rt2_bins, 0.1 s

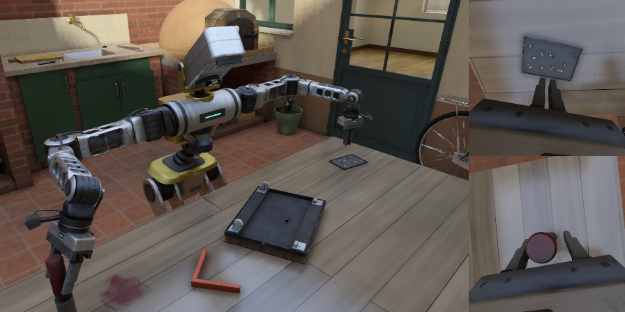R 378 -666 150, 6 -44 -90, -99 -12 0, 64. L 312 615 90, 0 0 -100, -25 -97 0, 8. Base. Camera 1088 -810 748, -66 62 -43, 68 73 1

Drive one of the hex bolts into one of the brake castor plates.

0 128 128 127 128 128 128 199 128 128 128 128 128 128 234 128 128 128
